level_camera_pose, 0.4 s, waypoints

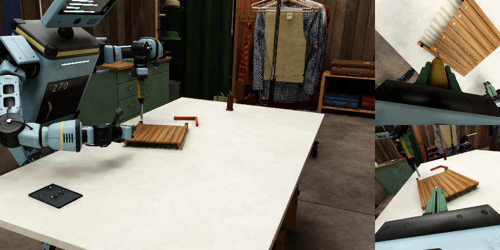R -223 458 1466, 42 15 90, 91 0 -42, 2. L -219 361 1743, 0 100 -1, 30 -1 -95, 34. Base. Camera 1328, 0 29 96, 100 -2 0
R444615617542515590591500458002 L445590686500600499530499405034 B500500500

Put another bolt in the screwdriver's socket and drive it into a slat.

R444615616542515590591500458000 L446583667500600499530499405025
